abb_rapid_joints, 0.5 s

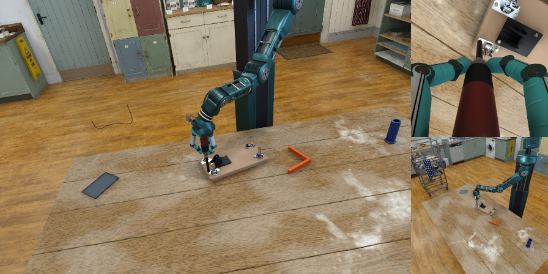R joints 82 40 56 -25 -63 -142, 119 -574 156, -2 -1 -100, 43 90 -2, 24, tips 0 -21 152, 17 10 151, -18 10 152. Torso joints 755. Base. Camera 897 -1123 870, -67 48 -56, 64 76 -11
MoveAbsJ [81.7,40.3,56.0,-24.8,-63.1,-142.0], vmax, fine, tool0;
g_MoveTo 23.7;
Set_thumb [0.0,-20.9,151.7];
Set_index [16.5,9.5,151.1];
Set_middle [-17.7,10.2,151.8];
Set_torso [754.8];
Set_base [0.0,0.0,0.0];

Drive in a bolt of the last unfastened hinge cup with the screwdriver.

MoveAbsJ [81.7,40.5,56.5,-24.7,-63.7,-142.3], vmax, fine, tool0;
g_MoveTo 9.1;
Set_thumb [0.0,0.6,140.5];
Set_index [-7.9,-7.1,133.7];
Set_middle [9.4,-5.8,133.7];
